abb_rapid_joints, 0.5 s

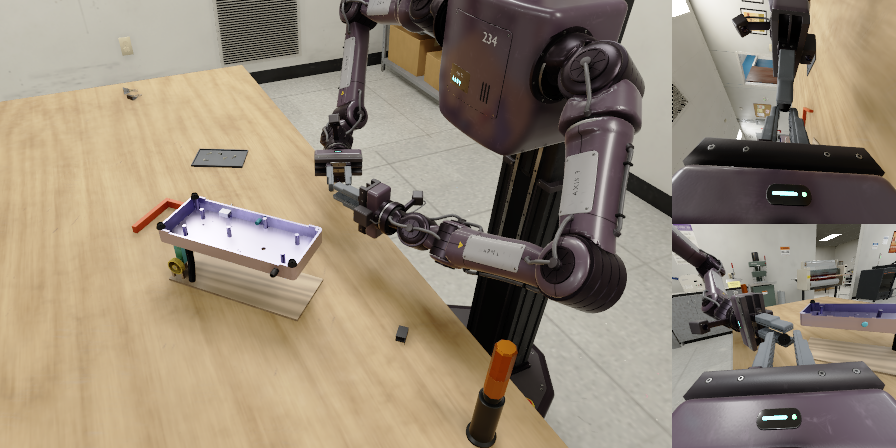R joints 33 79 -97 116 28 39 -133, 348 -130 150, 38 92 0, 92 -38 0, 26. L joints 42 41 -106 111 31 6 -50, 358 -106 148, 39 -92 -1, 0 1 -100, 14. Torso joints 728. Base. Camera 758 764 782, -33 -73 -60, -91 41 0
T_ROB_R: MoveAbsJ [33.1,78.8,-97.4,115.6,28.3,39.3,-133.2], vmax, fine, tool0;
T_ROB_R: g_MoveTo 26.0;
T_ROB_L: MoveAbsJ [42.1,41.1,-106.2,111.5,31.0,5.9,-50.0], vmax, fine, tool0;
T_ROB_L: g_MoveTo 14.1;
Set_torso [727.9];
Set_base [0.0,0.0,0.0];

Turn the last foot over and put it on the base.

T_ROB_R: MoveAbsJ [31.4,80.1,-97.1,114.9,30.6,42.3,-126.5], vmax, fine, tool0;
T_ROB_L: MoveAbsJ [46.9,45.6,-107.1,113.9,26.7,6.4,-53.1], vmax, fine, tool0;
T_ROB_L: g_MoveTo 0.0;
Set_base [0.0,-0.1,0.0];
